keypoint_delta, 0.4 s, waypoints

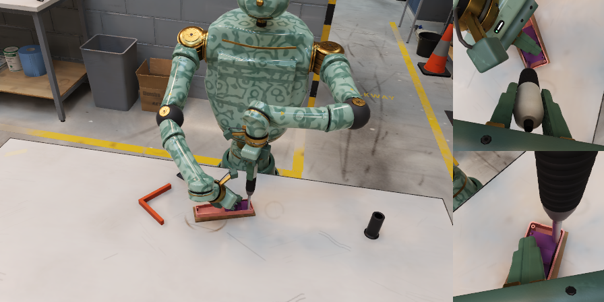R 82 928 949, 58 66 49, 65 -1 -76, 0. L 118 796 930, 0 100 -1, 41 1 91, 30. Base. Camera 1739, 3 61 79, 100 -5 0

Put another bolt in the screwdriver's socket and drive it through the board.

R501508501494502504500503497 L499468498489501472514501528 B500500500
